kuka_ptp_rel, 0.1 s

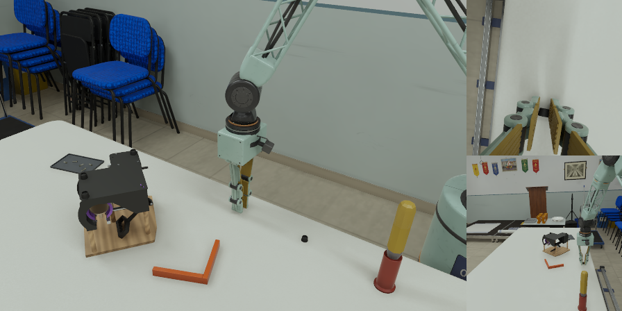R joints 65 37 116 -1 26 26, 317 -620 787, 0 -1 -100, 100 -1 0, 17. Torso joints 6. Base. Camera 1094 -139 1461, -73 -48 -49, -55 83 2

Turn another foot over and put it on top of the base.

PTP_REL {A1 1.08, A2 1.90, A3 -4.25, A4 2.42, A5 7.55, A6 -2.81}
GRIP(13.2)
